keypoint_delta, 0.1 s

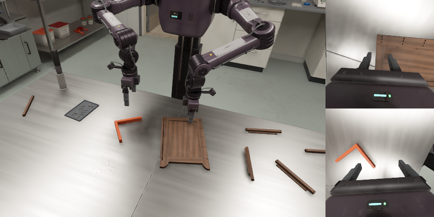R -128 619 908, -1 100 0, 16 0 99, 110. L 164 703 871, 0 100 1, -3 1 -100, 48. Base. Camera 1490, 3 60 80, 100 -4 0

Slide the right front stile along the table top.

R499501500502499501501499501 L500506500499499500499500500
